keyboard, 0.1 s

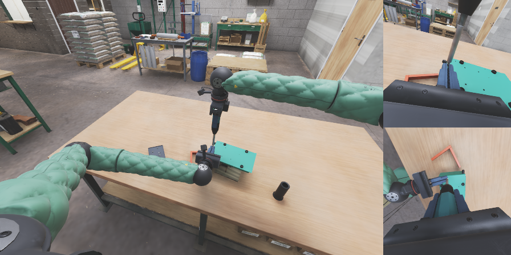R 111 445 585, -1 100 1, 32 0 95, 34. L 107 610 576, 32 23 92, 94 0 -33, 2. Base. Camera 762, 0 63 78, 100 0 0

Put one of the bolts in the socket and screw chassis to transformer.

R> x34 L> r3 z3
